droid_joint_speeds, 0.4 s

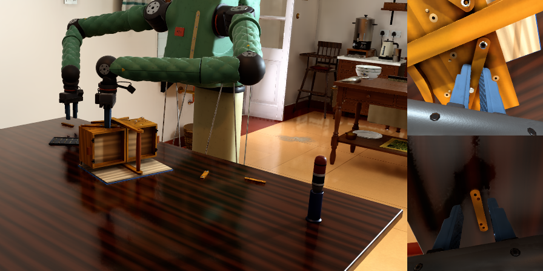R joints 37 79 -69 127 -118 71 -45, 496 -427 50, 0 0 -100, 100 9 0, 34. L joints 72 40 -83 102 75 -87 12, 773 138 170, 1 0 -100, 76 65 1, 13. Torso joints 751. Camera 1955 1449 631, -78 -57 -27, -60 80 5

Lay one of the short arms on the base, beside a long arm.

[0.00, 0.00, 0.00, 0.00, 0.00, 0.00, 0.00, 0.69, -0.01, 0.00, 0.00, 0.01, -0.01, 0.00, 0.01, 1.00, 0.000]
